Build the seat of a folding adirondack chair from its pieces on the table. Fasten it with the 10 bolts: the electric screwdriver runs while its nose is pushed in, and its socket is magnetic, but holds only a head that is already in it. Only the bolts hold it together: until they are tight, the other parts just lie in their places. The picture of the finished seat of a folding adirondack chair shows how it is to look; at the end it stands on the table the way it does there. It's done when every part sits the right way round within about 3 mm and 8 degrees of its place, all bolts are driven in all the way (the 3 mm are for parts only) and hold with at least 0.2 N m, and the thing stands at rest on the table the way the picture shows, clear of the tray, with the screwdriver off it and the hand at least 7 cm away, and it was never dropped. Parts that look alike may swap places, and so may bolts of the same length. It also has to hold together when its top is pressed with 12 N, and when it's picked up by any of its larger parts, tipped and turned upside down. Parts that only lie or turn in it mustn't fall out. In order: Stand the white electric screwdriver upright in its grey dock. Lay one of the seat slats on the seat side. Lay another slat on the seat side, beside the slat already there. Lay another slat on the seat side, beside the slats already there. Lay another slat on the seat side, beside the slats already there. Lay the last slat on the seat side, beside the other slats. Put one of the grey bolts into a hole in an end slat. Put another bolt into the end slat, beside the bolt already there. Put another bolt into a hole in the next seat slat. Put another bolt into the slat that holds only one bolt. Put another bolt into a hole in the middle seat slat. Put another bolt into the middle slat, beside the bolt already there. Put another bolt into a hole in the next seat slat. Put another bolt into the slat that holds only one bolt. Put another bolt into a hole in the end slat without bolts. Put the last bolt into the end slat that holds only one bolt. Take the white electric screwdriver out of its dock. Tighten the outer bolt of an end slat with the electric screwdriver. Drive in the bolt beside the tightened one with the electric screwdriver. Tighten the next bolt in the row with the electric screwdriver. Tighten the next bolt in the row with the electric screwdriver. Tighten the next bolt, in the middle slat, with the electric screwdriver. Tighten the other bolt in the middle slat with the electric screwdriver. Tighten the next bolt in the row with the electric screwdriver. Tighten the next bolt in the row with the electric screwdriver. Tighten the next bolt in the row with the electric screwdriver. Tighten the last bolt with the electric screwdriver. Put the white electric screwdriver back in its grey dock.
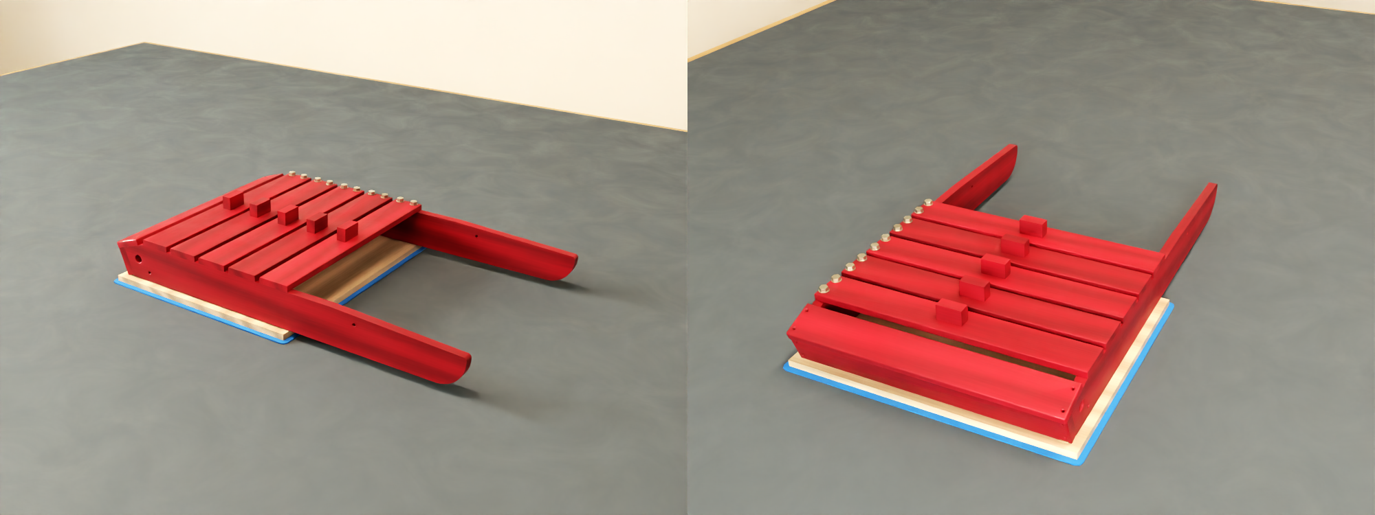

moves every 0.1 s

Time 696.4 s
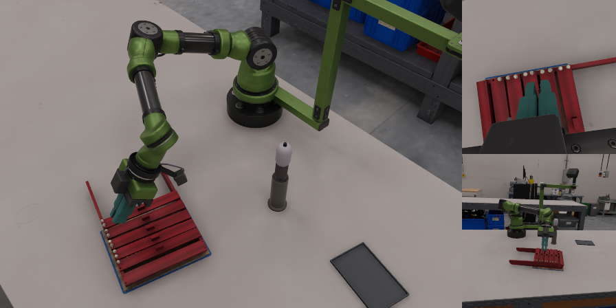C547 R436703392453585477455499589006e449647481

Re515468499
R500500500500500499500e517468498
Re519470496
R500499500e521471495
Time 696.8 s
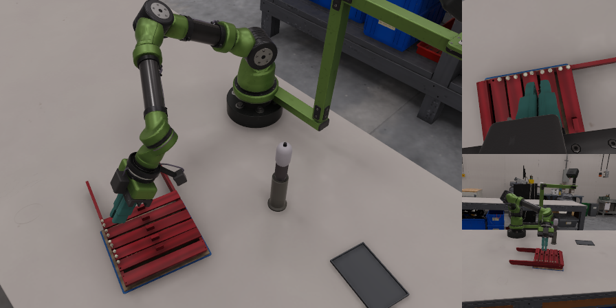C547 R436703392453585477455499589006e456634480

Re523473494
Re524476493
Re524478492
Re525481491
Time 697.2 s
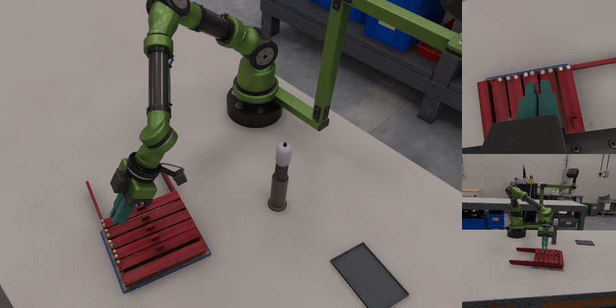C547 R436702392453585477455500589006e466623477

Re525483491
Re525485490
Re525488490
Re524490490
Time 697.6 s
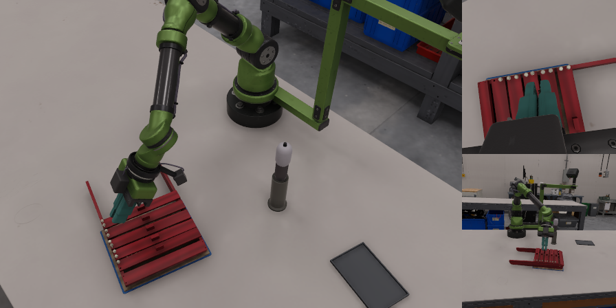C547 R436702392453585477455500589006e477617473

Re523492490
Re522494490
hold
hold
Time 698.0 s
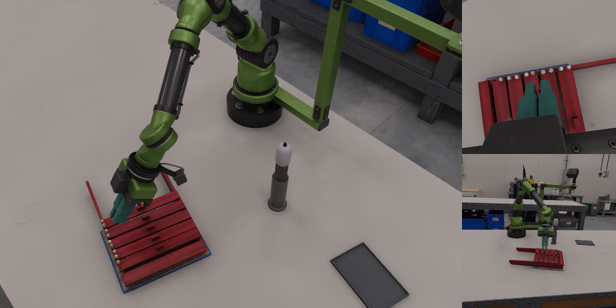C547 R437702392453585476455500589006e485614469

hold
hold
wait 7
R500505500
R500513500
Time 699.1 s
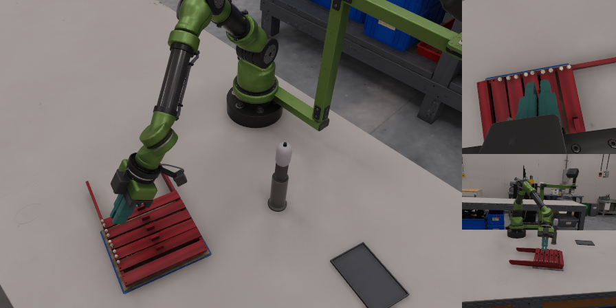C547 R436704392453585477455500589006e485615469

R500519501
R500520501
R500513500
R500505500
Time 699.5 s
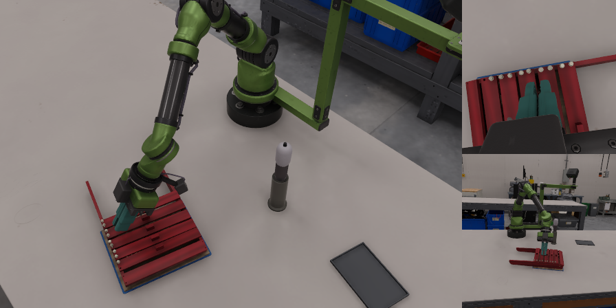C547 R436710392453585477455500589006e484617466

R500501500
hold
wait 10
R503501493
R506502484
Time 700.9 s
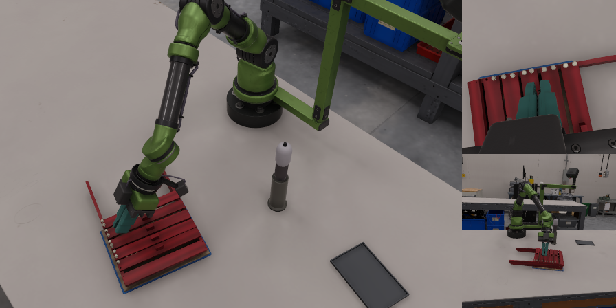C547 R437711390453585477455500589006e484618465

R508504481
R508506485
R505507491
R502508495499500500514
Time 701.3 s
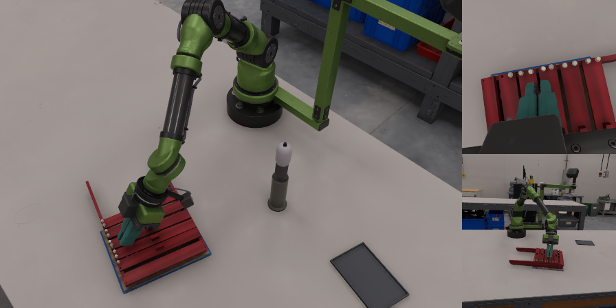C547 R440713384453585477455500589006e485621461

R500506498499500500508
R500502500500500500500
hold
hold
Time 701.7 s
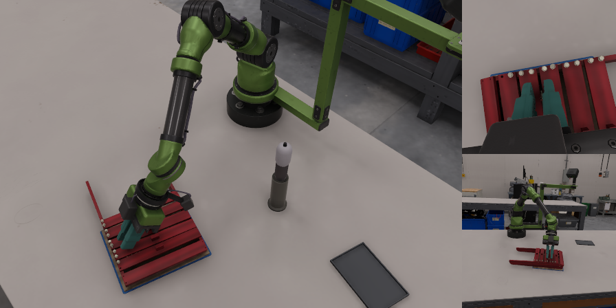C547 R440714384453585476455500589014e485622460

hold
hold
R500497500500498500500
R499493500501495500500
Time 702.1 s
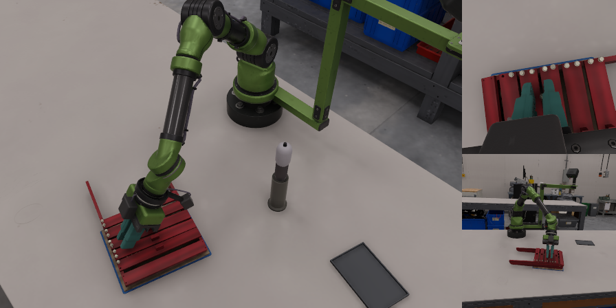C547 R440713384454585475453500588014e484622460

R499493499502487499500
R501496498503476499500
R502498497505467499500
R502499497506462498500
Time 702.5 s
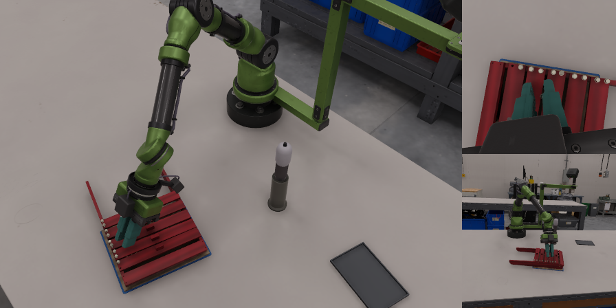C547 R440712383467588465423496564014e478621466

R502501497506461498500
R503501497505460498500
R503500498505459498500
R502500500505459498500
